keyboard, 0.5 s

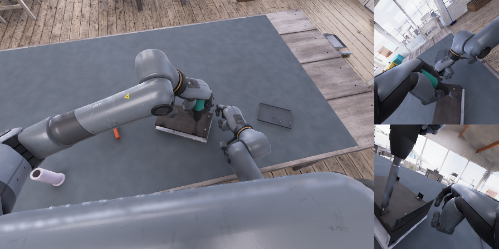R 131 626 351, -30 87 39, -6 -42 90, 3, tips 17 33 107, 25 60 109, 6 44 75, -13 40 67. L 34 472 294, 1 100 -1, -93 1 -38, 25, tips 17 -27 123, 25 -68 125, 6 -69 124, -14 -61 121. Base. Camera 690, 0 89 46, 100 0 0

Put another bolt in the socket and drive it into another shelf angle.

L> d1 f4 w1 x15
